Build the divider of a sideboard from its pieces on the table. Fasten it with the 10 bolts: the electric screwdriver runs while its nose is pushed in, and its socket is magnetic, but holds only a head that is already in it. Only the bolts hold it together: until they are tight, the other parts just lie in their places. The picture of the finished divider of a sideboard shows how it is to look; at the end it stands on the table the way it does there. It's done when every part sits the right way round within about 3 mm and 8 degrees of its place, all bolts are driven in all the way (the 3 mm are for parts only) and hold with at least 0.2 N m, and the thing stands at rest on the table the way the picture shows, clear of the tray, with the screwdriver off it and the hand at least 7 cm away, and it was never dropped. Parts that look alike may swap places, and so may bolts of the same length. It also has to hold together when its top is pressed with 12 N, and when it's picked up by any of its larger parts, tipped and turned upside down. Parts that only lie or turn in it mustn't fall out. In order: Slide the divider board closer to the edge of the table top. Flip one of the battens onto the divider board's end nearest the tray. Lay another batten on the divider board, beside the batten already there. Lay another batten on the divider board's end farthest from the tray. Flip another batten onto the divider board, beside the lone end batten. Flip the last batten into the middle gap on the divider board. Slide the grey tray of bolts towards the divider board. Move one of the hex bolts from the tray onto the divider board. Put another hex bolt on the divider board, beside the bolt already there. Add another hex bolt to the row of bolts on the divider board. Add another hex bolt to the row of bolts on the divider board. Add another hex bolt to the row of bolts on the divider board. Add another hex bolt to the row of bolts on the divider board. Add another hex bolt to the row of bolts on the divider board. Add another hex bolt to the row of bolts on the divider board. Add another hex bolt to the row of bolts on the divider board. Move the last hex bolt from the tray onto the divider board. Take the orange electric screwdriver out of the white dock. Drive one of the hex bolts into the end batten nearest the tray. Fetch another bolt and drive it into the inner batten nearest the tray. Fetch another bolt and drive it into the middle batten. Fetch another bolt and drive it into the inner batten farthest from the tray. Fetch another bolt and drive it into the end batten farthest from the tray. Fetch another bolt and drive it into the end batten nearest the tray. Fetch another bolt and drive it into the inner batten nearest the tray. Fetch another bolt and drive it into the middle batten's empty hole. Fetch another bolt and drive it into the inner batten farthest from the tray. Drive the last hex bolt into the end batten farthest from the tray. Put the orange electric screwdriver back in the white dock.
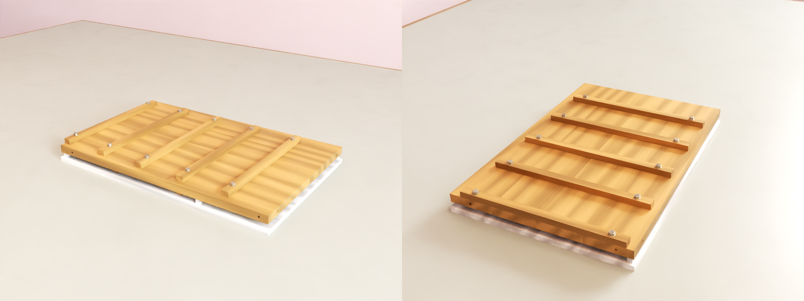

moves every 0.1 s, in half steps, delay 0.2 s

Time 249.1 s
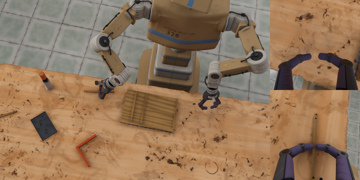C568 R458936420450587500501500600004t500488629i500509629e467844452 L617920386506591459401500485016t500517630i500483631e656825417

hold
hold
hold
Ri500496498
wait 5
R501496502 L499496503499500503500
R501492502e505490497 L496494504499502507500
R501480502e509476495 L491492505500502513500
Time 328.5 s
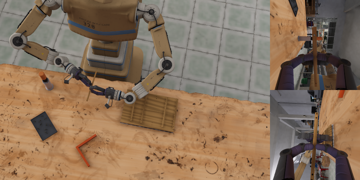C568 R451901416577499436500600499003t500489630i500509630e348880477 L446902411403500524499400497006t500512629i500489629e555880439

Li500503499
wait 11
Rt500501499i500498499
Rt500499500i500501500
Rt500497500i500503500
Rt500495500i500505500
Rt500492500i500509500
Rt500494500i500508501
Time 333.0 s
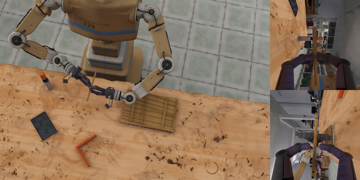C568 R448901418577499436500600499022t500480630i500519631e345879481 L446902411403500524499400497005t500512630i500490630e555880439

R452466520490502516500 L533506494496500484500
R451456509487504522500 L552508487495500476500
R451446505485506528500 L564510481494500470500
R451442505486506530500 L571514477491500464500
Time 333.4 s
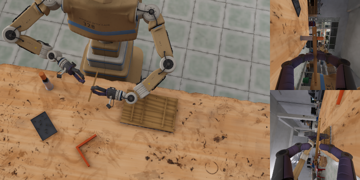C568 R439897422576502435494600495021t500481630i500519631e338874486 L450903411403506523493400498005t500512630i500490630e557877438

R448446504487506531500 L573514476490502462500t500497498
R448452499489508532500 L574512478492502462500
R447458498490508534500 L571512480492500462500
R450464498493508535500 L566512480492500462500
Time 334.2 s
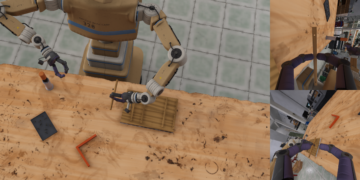C568 R417879422562523425448584483021t500481630i500519631e326850505 L480912401419556519445417509005t500511630i500490630e566851438

R453476501500512536500 L571510482491500460500
R453482501500510536500 L568514479492500462500e469470491
R453486499502510535500 L568516479492500462500
R453488499505510536500 L571520482492502462500e468490489
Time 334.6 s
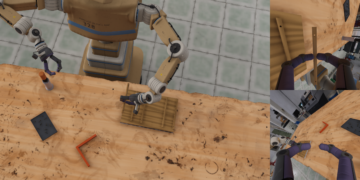C568 R406875422548536420427567486020t500481630i500518631e326842510 L497917397438577515424437514005t500511630i500490630e564840439

R451490500505510536500 L572520479491502460500
R453492501505510536500 L572520479491500460500e464498487
R453496501507510537500 L571518476491500460500
R455500500509510536500 L569520476492500462500e459508485
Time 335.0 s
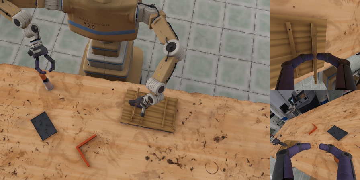C568 R395873422532548418412546493020t500481630i500518631e327835511 L513922391462592510410461517005t500511630i500490630e559837438

R455508500511510535500 L563520479491500464500
R456512502513508534500 L554518484494502470500
R462512504514506529500 L537512488494502479500
R465512502514506527500 L521508494495500485500
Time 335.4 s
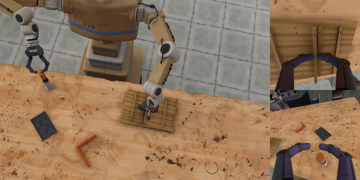C568 R383874422512559420402522501020t500481630i500518631e331827508 L529926386488599503402488519005t500511630i500490630e553837436

R476510501510504520500 L509504500
R485504501506502512500 L503500501
hold
R499498503
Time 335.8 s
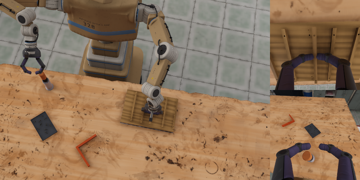C568 R375878422498567425400503506020t500481630i500518631e334822505 L535929383500600500402500519005t500511630i500490630e550838435

hold
hold
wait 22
L502498504502500499500
L506498504504500498500
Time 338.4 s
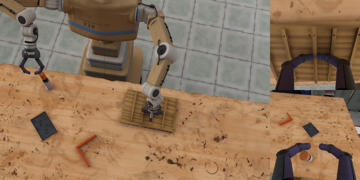C568 R374878422496567426400501506020t500481630i500518631e335821504 L535929383500600500402500519005t500511630i500490630e550838435

L509500504506502499500
L512500505508502498500
L512500505508500498500
L512502505505500497500
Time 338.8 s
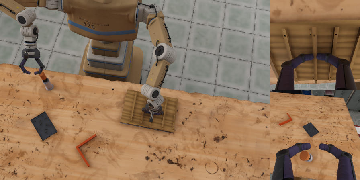C568 R374878422496567426400501506020t500481630i500518631e335821504 L537929383500600504402500520005t500511630i500490630e548839434

L507504505
L503506505
L501506506
Lt500498499
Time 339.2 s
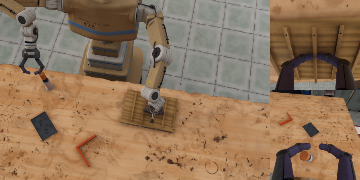C568 R374878422496567426400501506020t500481630i500518631e335821504 L538930384502600507402500520005t500511630i500490630e544841433

hold
L501498502
hold
hold
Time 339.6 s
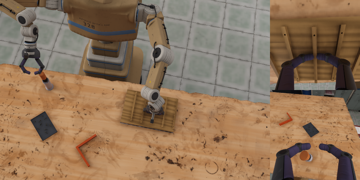C568 R374878422496567426400501506020t500481630i500518631e335821504 L538931384502600507402500520005t500512630i500490630e545841433

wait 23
L501500502
L503500501
hold
hold
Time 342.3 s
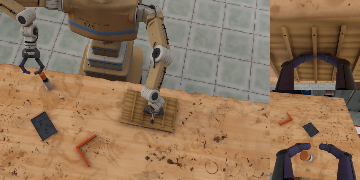C568 R374878422496567426400501506020t500481630i500518631e335821504 L538931384502600507402500520005t500512630i500490630e544841433

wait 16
L502498504
L504498503
L504496503
hold
hold
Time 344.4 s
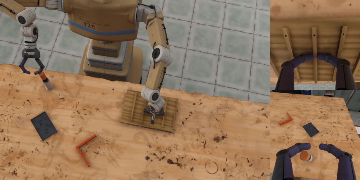C568 R374878422496567426400501506020t500481630i500518631e335821504 L539932383502600507402500520005t500512630i500490630e544842433

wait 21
Lt500498499i500503499
Lt500499500i500501500
Lt500501500i500499500
Lt500503500i500498500
hold
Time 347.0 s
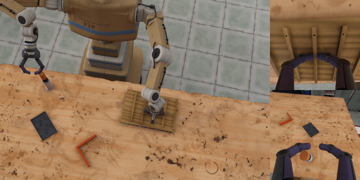C568 R374878422496567426400501506020t500481630i500518631e335821504 L539931383502600507402500520005t500512630i500489630e544842433

hold
Lt500503500i500497500
Li500496500
hold
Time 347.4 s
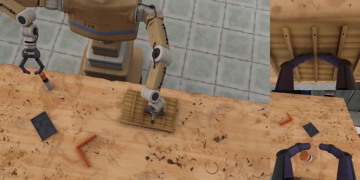C568 R374878422496567426400501506020t500481630i500518631e335821504 L539931383502600507402500520010t500514630i500488630e544842433

hold
hold
hold
hold
hold
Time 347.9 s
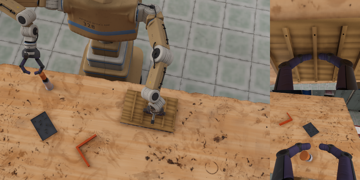C568 R374878422496567426400501506020t500481630i500518631e335821504 L539931383502600507402500520016t500517630i500484630e544842433

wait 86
R501500502500504500500 L501498502
R498504501503506496500
R495506498505512493500e508490489
R489508496508518489500 L502496504
R489512496512522487500
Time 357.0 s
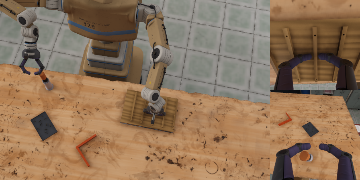C568 R374879422495569427400502510020t500481630i500518631e335821503 L539931383502600507402500520016t500517630i500484630e544842433

R489516496514526484500 L502496504
R490514494516528483500 L500494504
R489514492516530483500
R490514494514530484500t500501500 L500496504
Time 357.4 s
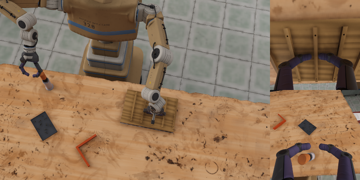C568 R371883420490576436405511528020t500481630i500518631e338819500 L539931383502600507402500520016t500517630i500484630e544842433

R488514495514528484500 L499494503
R488514495512530485500
R488514495511530486500 L501494502
R487516493511532486500
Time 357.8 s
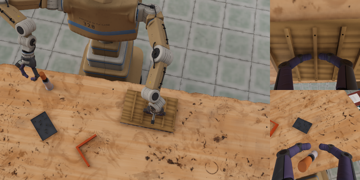C568 R368887419488584447415518550019t500482630i500518631e341818495 L539930383502600507402500520016t500517630i500484630e544841433

R487514493512532487500 L500496504
R487514493510532488500 L500494504
R486514494510532488500e520500474
R484514495510534488500 L500494504
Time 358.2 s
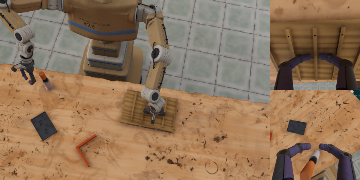C568 R365891417485590458432521570019t500482630i500518631e344819489 L539930383502600507402500520016t500517630i500484630e543841433

R486514494510532488500e526494476 L500494504
R486516494508532489500 L502494504
R485514492506534490500
R485516492507534492500 L500494504
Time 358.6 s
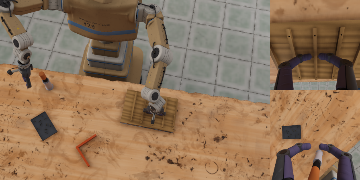C568 R362895415485594469453520586019t500482630i500518631e348818485 L539929383502600507402500520016t500517630i500484630e543841433

R487516493507534492500 L500494504
R487516493505536493500 L503494505
R487516493504534494500 L503492505
R486516494504534494500 L500492504
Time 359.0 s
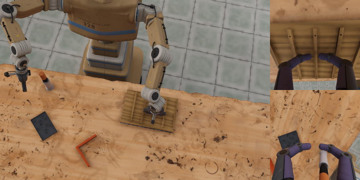C568 R358899413484596479479518596019t500482630i500518631e352820479 L539928382502600507402500520016t500517630i500484630e543840433

R486518494505536493500 L498492505
R485518492504536494500 L498490505
R483516493503534496500 L500490504
R483518493503536496500 L503490505
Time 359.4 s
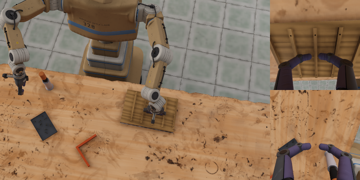C568 R355903411485598487506514599019t500482630i500518631e356824474 L539927383502600507402501520016t500517630i500484630e543840433

R484520495502536495500 L503490505
R484520495500536496500 L502492504e487512496
R483518497499536498500 L499492503
R485518496499534498500 L500492504
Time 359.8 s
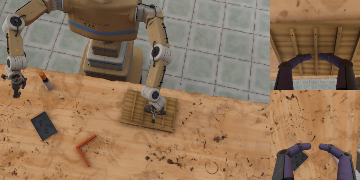C568 R351908410486599493533511594019t500482630i500518631e360829468 L539925382502600507402500520016t500517630i500484630e543838433

R485520496498536496500 L501490506
R482520496496536497500 L501490506
R482520496496536497500 L501490506
R482520496496536497500e526530480 L500492504
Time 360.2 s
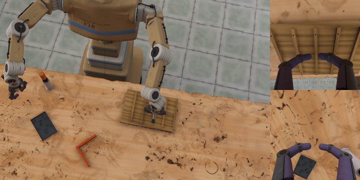C568 R347912408487599496557511581019t500482630i500518631e364834464 L539924382502600507402500520016t500517630i500484630e543839433

R482522496495536498500 L500492504
R482520496493536499500 L500492504
R482520496493536499500 L500490504
R485518496493532499500e514532488 L501492506
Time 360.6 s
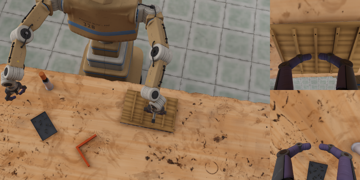C568 R343918406488599497577511562019t500482630i500518631e367840461 L539923382502600507402501520016t500517630i500484630e542838433

R487516497495528498500 L502492508
R491512500495520498500 L502492508
R496506502496512500500
R499502507497508499500
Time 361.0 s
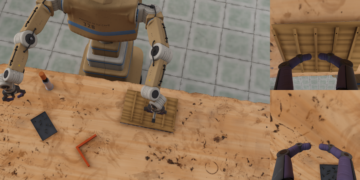C568 R339922404489599496590512543019t500482630i500518631e370847459 L539921382502600507402501520016t500517630i500484630e543837434

hold
R501498506500500500500
hold
hold
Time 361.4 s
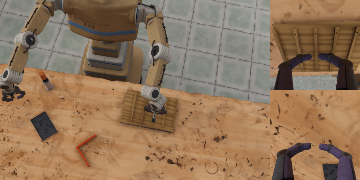C568 R339923404489599495592512538019t500482630i500518631e370849458 L540921382502600507402500520016t500517630i500484630e543837434

hold
B500501501
B503509508
B507523522
B510536535
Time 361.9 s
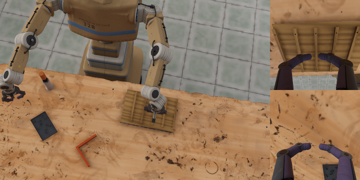C568 R339923403489599495591512539019t500482630i500518631e371849458 L540921383502600507402501520016t500517630i500484630e543837434

L510504502 B511545544
B512548547
B512546545
B511538537
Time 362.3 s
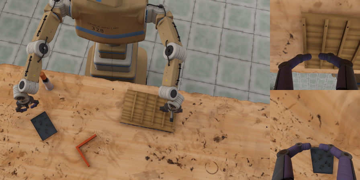C568 R365923386489599494587512547019t500482630i500518631e392849443 L567922384501600507401500510016t500517630i500484630e565838436

R498498510 B507523523
hold
hold
hold
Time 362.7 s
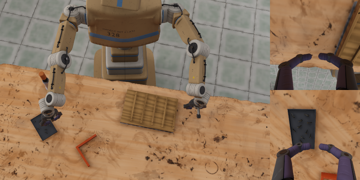C568 R396922369489599493582513556019t500482630i500518631e415849429 L597922389500600507400500500016t500517630i500484630e588837440

hold
hold
hold
hold
